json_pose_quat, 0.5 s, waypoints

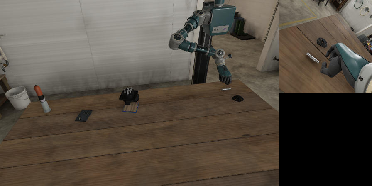R 479 -89 66, -1 -1 -100, 98 22 -1, 12, tips 18 28 106, 17 66 108, 6 44 74, -10 40 66, -21 39 60. Base. Camera 1511 -804 761, -83 6 -56, 12 99 -6
{"arm": {"position": [0.479, -0.089, 0.066], "rotation": [0.001, 0.624, 0.781, -0.008], "gripper": 0.012, "thumb": [0.018, 0.028, 0.106], "index": [0.017, 0.066, 0.108], "middle": [0.006, 0.044, 0.074], "ring": [-0.010, 0.040, 0.066], "little": [-0.021, 0.039, 0.060]}, "base": [0.000, 0.000, 0.000]}

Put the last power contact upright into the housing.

{"arm": {"position": [0.479, -0.087, 0.009], "rotation": [0.000, 0.674, 0.739, 0.001], "gripper": 0.011, "index": [0.017, 0.065, 0.107], "middle": [0.006, 0.044, 0.075], "little": [-0.021, 0.040, 0.060]}}
